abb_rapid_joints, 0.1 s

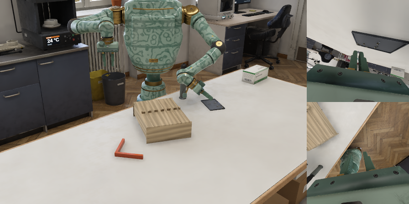R joints 87 50 -76 103 128 -122 -85, 473 -251 292, 0 0 -100, 0 -100 0, 32. L joints 60 34 -96 90 84 -142 32, 436 335 67, 13 78 -61, -99 6 -14, 6. Torso joints 370. Base. Camera 2195 -17 834, -91 1 -41, 1 100 0
T_ROB_R: MoveAbsJ [86.6,49.5,-76.3,103.4,127.9,-121.8,-85.4], vmax, fine, tool0;
T_ROB_R: g_MoveTo 31.9;
T_ROB_L: MoveAbsJ [60.0,34.0,-96.5,89.7,84.3,-141.6,31.7], vmax, fine, tool0;
T_ROB_L: g_MoveTo 6.2;
Set_torso [370.2];
Set_base [0.0,0.0,0.0];

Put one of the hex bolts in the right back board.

T_ROB_L: MoveAbsJ [61.4,31.8,-92.8,89.8,91.7,-142.7,45.4], vmax, fine, tool0;
T_ROB_L: g_MoveTo 0.0;
Set_base [-0.1,0.0,0.0];
